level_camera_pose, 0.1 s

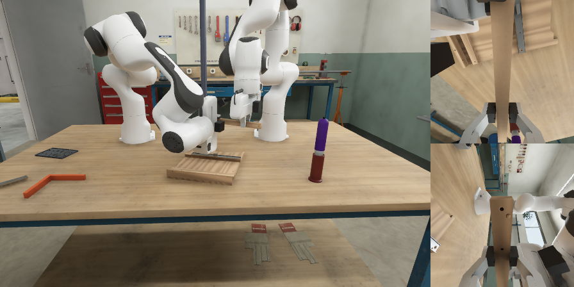R 7 238 928, 46 0 89, 1 -100 0, 18. L 108 233 883, 0 100 0, 47 0 88, 17. Camera 1186, 0 33 94, 100 0 0
R502559482546500589501400500018 L527558471500600500547500588017

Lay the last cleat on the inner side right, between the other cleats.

R502559482546500589501400500000 L527558471499600500547500589035
